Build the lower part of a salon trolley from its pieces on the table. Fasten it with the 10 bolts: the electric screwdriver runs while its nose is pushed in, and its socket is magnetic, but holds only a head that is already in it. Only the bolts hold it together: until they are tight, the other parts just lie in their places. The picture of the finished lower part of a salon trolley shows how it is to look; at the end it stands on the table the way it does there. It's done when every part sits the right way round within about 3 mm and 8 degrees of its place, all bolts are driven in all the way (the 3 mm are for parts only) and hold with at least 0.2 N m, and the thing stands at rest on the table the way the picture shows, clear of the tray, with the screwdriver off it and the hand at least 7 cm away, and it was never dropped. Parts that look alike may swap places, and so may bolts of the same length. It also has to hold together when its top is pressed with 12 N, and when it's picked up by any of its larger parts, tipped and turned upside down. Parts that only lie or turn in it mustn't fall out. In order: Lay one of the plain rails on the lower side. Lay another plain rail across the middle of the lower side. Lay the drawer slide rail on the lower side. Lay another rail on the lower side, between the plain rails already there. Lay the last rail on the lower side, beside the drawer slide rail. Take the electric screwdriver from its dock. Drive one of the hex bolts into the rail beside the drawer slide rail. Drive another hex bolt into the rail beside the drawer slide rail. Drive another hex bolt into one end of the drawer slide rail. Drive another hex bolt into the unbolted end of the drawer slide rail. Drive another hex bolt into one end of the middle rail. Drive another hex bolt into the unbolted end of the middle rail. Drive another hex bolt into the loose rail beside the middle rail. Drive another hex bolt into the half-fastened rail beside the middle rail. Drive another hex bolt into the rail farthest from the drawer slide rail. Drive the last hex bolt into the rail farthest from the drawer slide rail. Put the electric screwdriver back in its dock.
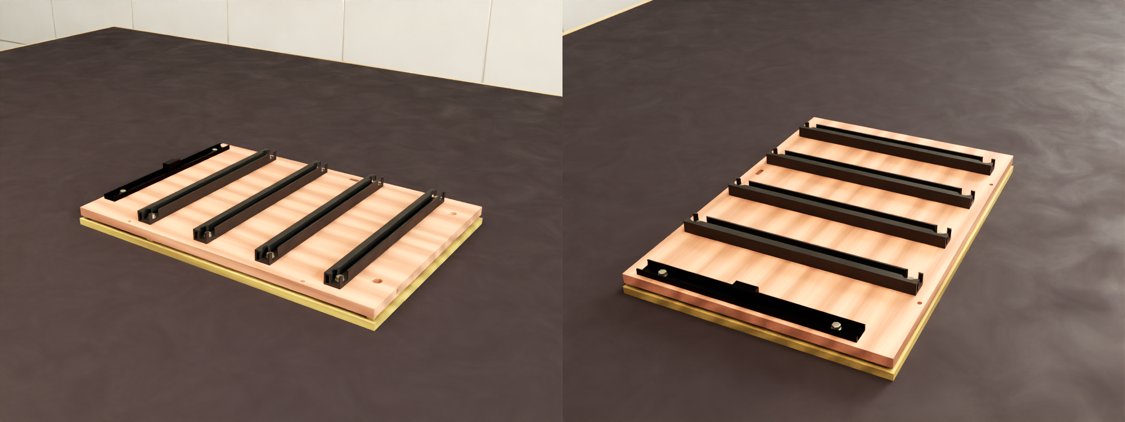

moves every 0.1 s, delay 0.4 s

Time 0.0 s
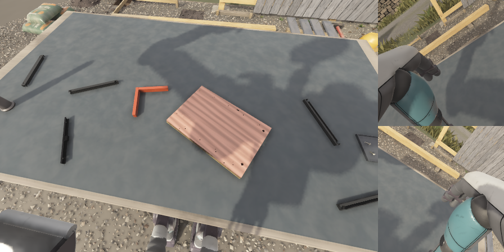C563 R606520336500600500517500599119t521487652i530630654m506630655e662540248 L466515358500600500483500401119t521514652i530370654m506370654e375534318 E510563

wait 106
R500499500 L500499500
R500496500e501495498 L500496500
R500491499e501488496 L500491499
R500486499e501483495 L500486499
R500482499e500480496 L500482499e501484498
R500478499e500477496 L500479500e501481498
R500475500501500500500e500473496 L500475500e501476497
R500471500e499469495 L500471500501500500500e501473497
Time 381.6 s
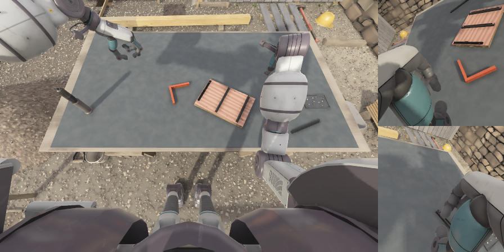C568 R610633381502600505574495567006t525539633i526577635m509555592e586640264 L431615386500600500406500465010t524464634i526420635m508446593e348551285 E500568

R513504482498510499500
R506503491
hold
hold
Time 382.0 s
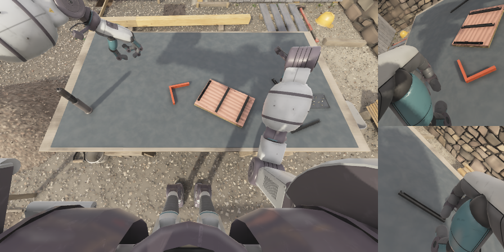C568 R627638363502600503593497536006t525539633i526577635m509555592e580644255 L431615386500600500406500465010t524464634i526420635m508446593e348551285 E500568

hold
hold
hold
hold
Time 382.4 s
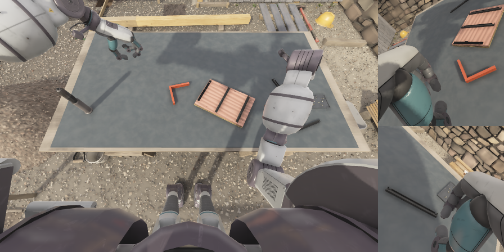C568 R628638360503600501595497532006t525539633i526577635m509555592e580644255 L431615386500600500406500465010t524464634i526420635m508446593e348551285 E500568

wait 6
Rt500499500i500501500
R503501503
R507503507
R514506514
R519510521
R524516526
R526521529501501499500
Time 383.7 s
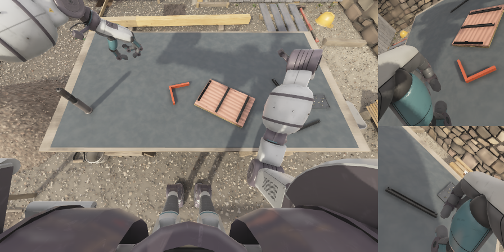C568 R629639361503600501595497533007t524539633i526578635m509555592e580644256 L431615386500600500406500465010t524464634i526420635m508446593e348551285 E500568

R526524530
R524525529
R521527525
R517529520
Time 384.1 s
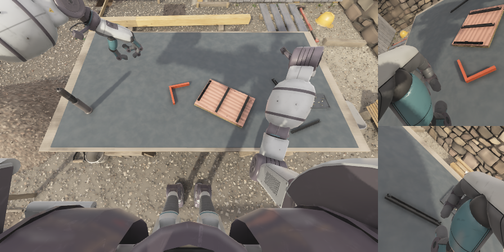C568 R636643369503600500595497532007t524538633i526578635m509555592e583642261 L431615386500600500406500465010t524464634i526420635m508446593e348551285 E500568

R512530514
R507530507
R503527502
R501522500
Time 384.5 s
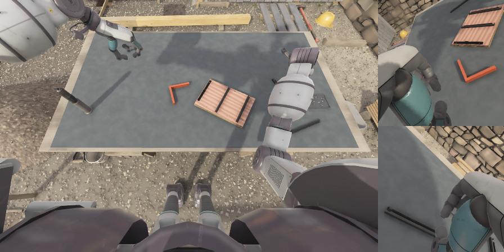C568 R647655382503600500595497532007t524538633i526578635m509555592e587638269 L431615386500600500406500465010t524464634i526420635m508446593e348551285 E500568

R500515499
R499509499
R499504500
hold
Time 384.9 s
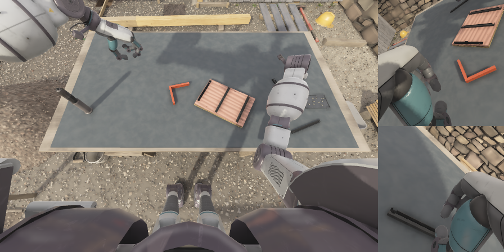C568 R650667385504600501595496532007t524538633i526578635m509555592e586638268 L431615386500600500406500465010t524464634i526420635m508446593e348551285 E500568

hold
hold
hold
hold
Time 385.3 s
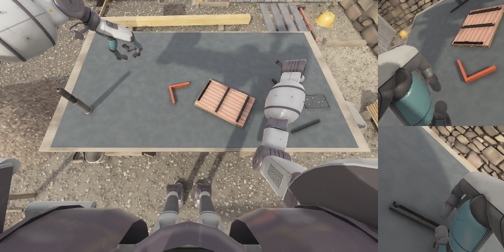C568 R650671385504600501595496532007t524538633i526578635m509555592e585638268 L431615386500600500406500465010t524464634i526420635m508446593e348551285 E500568

hold
hold
hold
hold
hold
hold
hold
hold
hold
hold
hold
hold
hold
hold
R500501500
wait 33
R501502499
R502504498
R503505497
R503504498
R501503498
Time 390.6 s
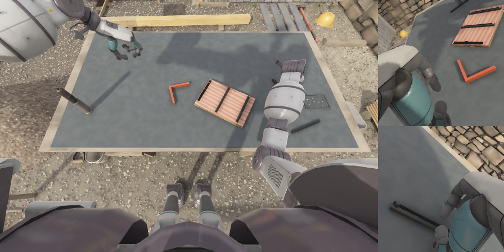C568 R650671385504600501595496532007t524538633i526578635m509555592e585639268 L431615386500600500406500465010t524464634i526420635m508446593e348551285 E500568

R500501499
hold
hold
hold
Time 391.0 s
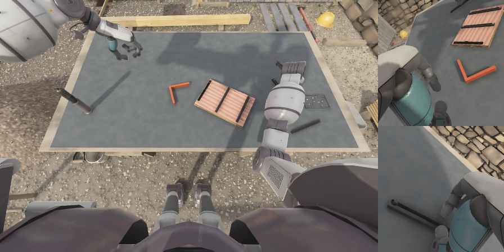C568 R651673384504600501595496532007t524538633i526578635m509555592e586639266 L431615386500600500406500465010t524464634i526420635m508446593e348551285 E500568

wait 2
R500501500
hold
R499503501499499501500
R499506500
R500507500500500500500
R500507500
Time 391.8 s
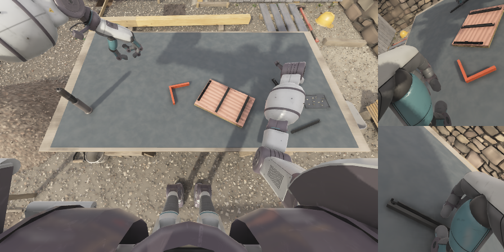C568 R651673384504600501595496532007t524538633i526578635m509555592e586639266 L431615386500600500406500465010t524464634i526420635m508446593e348551285 E500568

R500505500
R500504500
R500503500
R500502500
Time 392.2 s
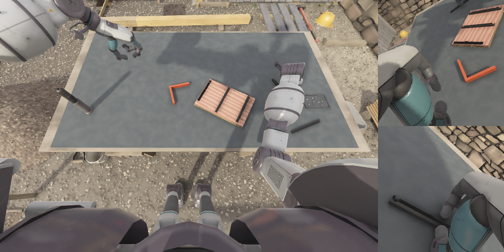C568 R651675384503600501595497532007t524538633i526578635m509555592e586639266 L431615386500600500406500465010t524464634i526420635m508446593e348551285 E500568

hold
Rt500502500i500499500
Rt499505500i500496500
hold
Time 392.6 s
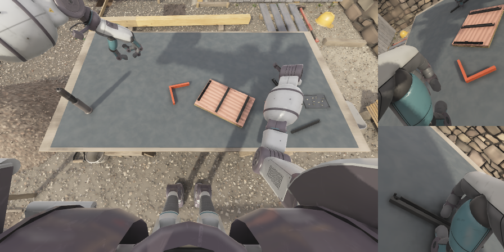C568 R651677384503600501595497532007t524538633i526578635m509555592e585639266 L431615386500600500406500465010t524464634i526420635m508446593e348551285 E500568

Rt500504500i501496500
Rt501498500i500500501
Rt501500499i500499499m500500499
Rt500502498i500497498m500499496
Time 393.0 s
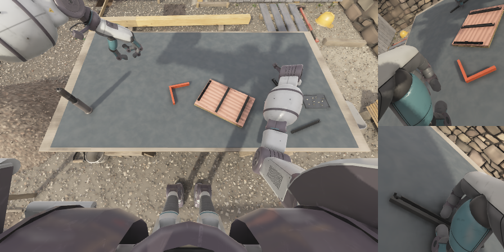C568 R651677384503600501595497532002t524542633i527575635m509555592e585639266 L431615386500600500406500465010t524464634i526420635m508446593e348551285 E500568

Rt500504498
R501500500t500504499i500496499m500500496
Rm500500496
Ri501496499m500500496
Rt501504499m500500496
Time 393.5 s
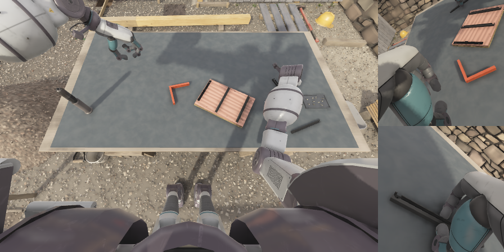C568 R651677384503600501595497532001t524542632i527574634m509554590e585639266 L431615386500600500406500465010t524464634i526420635m508446593e348551285 E500568

Rm500500496
Rm500500496
Rm500500497
Rm500501497
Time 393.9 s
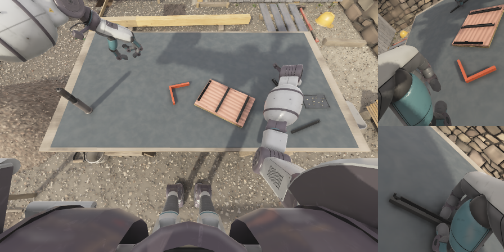C568 R651677384503600501595497532000t524543632i527573635m509554585e585639266 L431615386500600500406500465010t524464634i526420635m508446593e348551285 E500568

hold
Rm500501499
hold
hold
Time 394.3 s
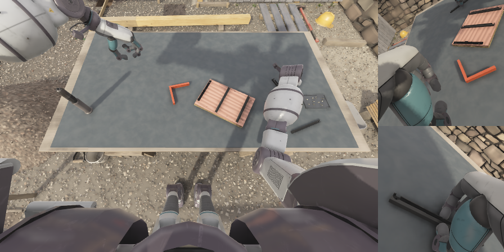C568 R651677384503600501595497532000t524543633i527573635m509554580e585639266 L431615386500600500406500465010t524464634i526420635m508446593e348551285 E500568

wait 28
Ri500496498
hold
hold
hold
hold
hold
hold
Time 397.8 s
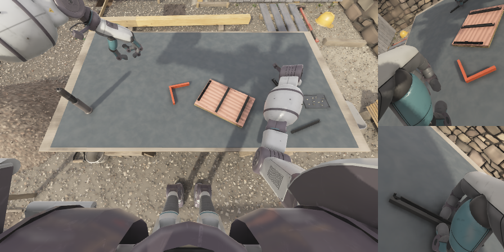C568 R651677384503600501595497532001t524543633i527573635m509555579e585639266 L431615386500600500406500465010t524464634i526420635m508446593e348551285 E500568

hold
hold
hold
hold
hold
hold
hold
hold
hold
hold
hold
hold
hold
hold
hold
hold
hold
hold
hold
hold
hold
hold
hold
hold
hold
hold
hold
hold
hold
hold
hold
hold
hold
hold
hold
hold
hold
Rt500504499
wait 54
R500499500
R500496500e504499499
R500491501t501504498
R500485500
R497481499500501500500
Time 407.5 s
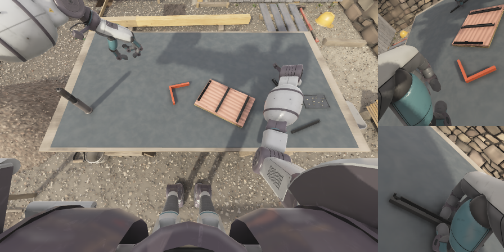C568 R651677384503600501595497532001t524543633i527573635m509555579e585639266 L431615386500600500406500465010t524464634i526420635m508446593e348551285 E500568

R491478497500503500500t501504499
R483478495500505500500
R473482491499508500500e490503499
R464487488499511500500e494504495
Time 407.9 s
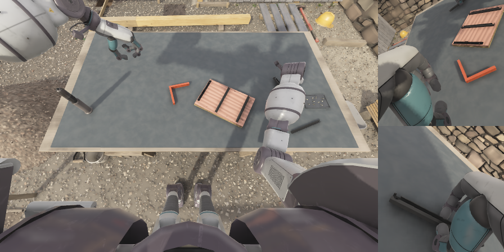C568 R651671384504600501595496532001t524543632i527573635m509555579e586639266 L431615386500600500406500465010t524464634i526420635m508446593e348551285 E500568

R458490487499513501500e499503493
R455491486499514501500e493504496
R453491485499514500500
R450494484499514500500
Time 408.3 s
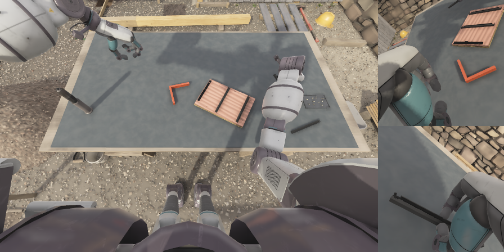C568 R642664381504600501597496523001t524543633i527573635m509555579e583640266 L431616386500600500406500465010t524464634i526420635m508446593e348551285 E500568

R449494485499514501500e466504503
R449496485499515501500e461503504
R451497485498515500500e454502505 L500500500
R451499485498515500500
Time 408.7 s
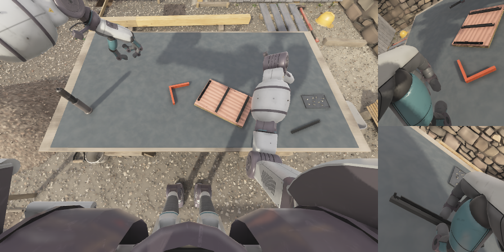C568 R621659373504600501600496501001t524543633i527573635m509555579e574642264 L431615386500600500406500465010t524464634i526420635m508446593e348551285 E500568

R451499486499514500500e451499504
R452500486499514500500e438496504
R451502485499515500500e428491503
R450503485498515500500e429487501
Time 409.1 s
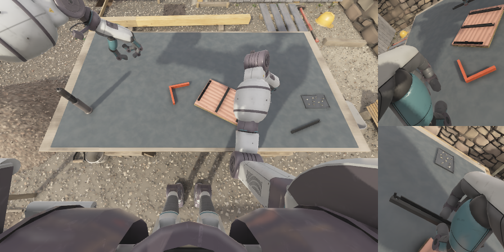C568 R600658367503600500598497479001t524543633i527573635m509555579e557644265 L431615386500600500406500465010t524464634i526420635m508446593e348551285 E500568

R454507485498513500500e440486498
R462512487499511500500e454488495
R473516491499508500500
R483518495499505500500
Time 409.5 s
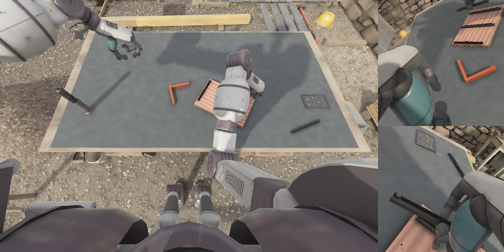C568 R582658361503600500592497462001t524543633i527573635m509555579e536642265 L431615386500600500406500465010t524464634i526420635m508446593e348551285 E500568

R493518498e501503495
R498515500e509505496
R501511500
R500506500500500500500
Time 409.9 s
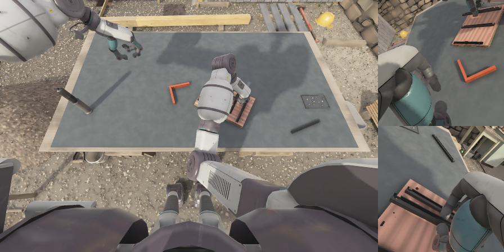C568 R568663356503600498586497449001t524543633i527573635m509555579e517638263 L431615386500600500406500465010t524464634i526420635m508446593e348551285 E500568

hold
hold
hold
hold
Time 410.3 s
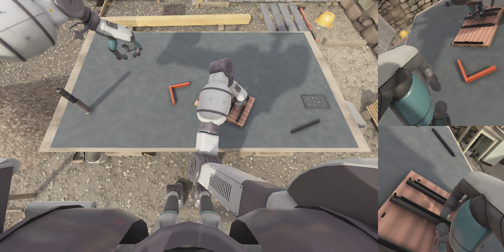C568 R567669356503600498585497448001t524543633i527573635m509555579e518639261 L431615386500600500406500465010t524464634i526420635m508446593e348551285 E500568

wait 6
Rt500504498
hold
hold
hold
hold
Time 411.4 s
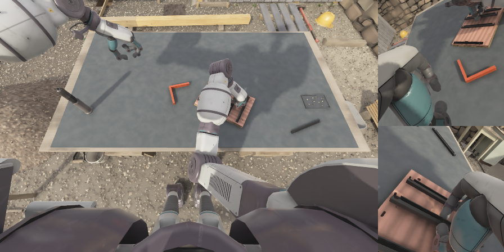C568 R567670356503600498585497448001t524543633i527573635m509555579e518639261 L431615386500600500406500465010t524464634i526420635m508446593e348551285 E500568

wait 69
Rt501504499
hold
hold
hold
hold
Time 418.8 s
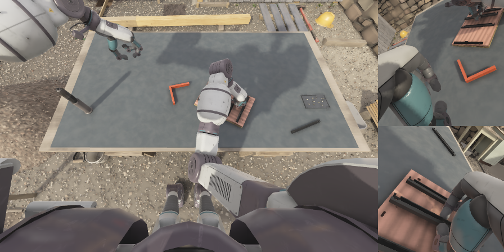C568 R567670356503600498585496448001t524543633i527573635m509555579e518639261 L431615386500600500406500465010t524464634i526420635m508446593e348551285 E500568

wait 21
Rt500504498
hold
hold
Rt500504499
hold
hold
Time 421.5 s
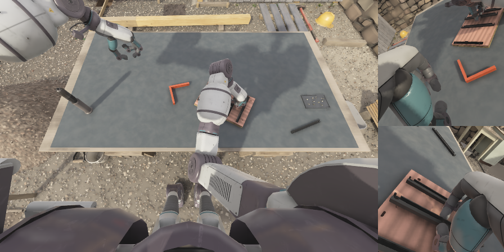C568 R567670356503600498585496448001t524543633i527573635m509555579e518639261 L431615386500600500406500465010t524464634i526420635m508446593e348551285 E500568

hold
hold
hold
hold
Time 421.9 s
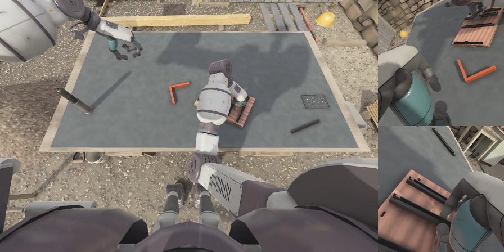C568 R567670356503600498585496448001t524543633i527573635m509555579e518639261 L431615386500600500406500465010t524464634i526420635m508446593e348551285 E500568

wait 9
Rt501504498
hold
hold
hold
hold
hold
hold
hold
